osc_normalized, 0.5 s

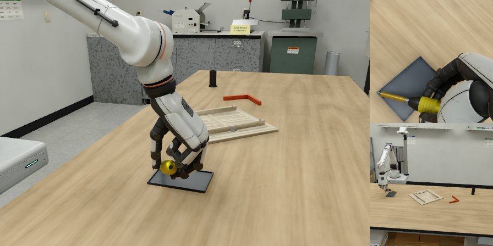R 626 67 825, -40 2 -92, 89 26 -38, 25, tips 21 44 176, 33 90 178, 9 88 178, -15 61 79, -31 59 72. Base. Camera 858 -542 1167, -28 90 -34, 96 29 -1

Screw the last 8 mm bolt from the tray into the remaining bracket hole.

[-0.029, -0.010, -0.030, 0.043, 0.015, -0.075, 0.85, 0.000, 0.000, 0.000, 0.000, 0.000, 0.000, 0.000, 0.000, 0.000, 0.000, 0.000, 0.000, 0.000, 0.000, 0.000, 0.000, 0.000, 0.000]
